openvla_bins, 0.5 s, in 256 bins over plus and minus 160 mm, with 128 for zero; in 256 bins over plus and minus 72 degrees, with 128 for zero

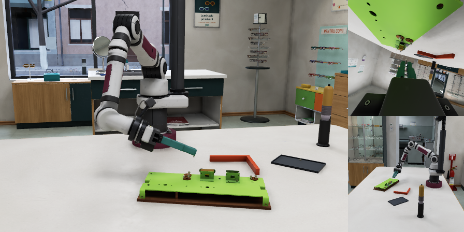R 47 94 968, 93 37 7, -6 -3 100, 6. Camera 385, 1 -98 -20

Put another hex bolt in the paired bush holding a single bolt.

112 150 128 143 143 126 1
